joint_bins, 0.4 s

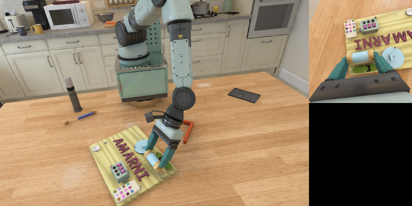R joints -25 57 -10 105 -57 27 -42, 496 3 71, 23 -47 -85, -90 -43 0, 77. Camera 945 -31 575, -84 8 -54, 13 99 -7

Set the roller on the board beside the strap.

127 127 128 130 128 128 129 182
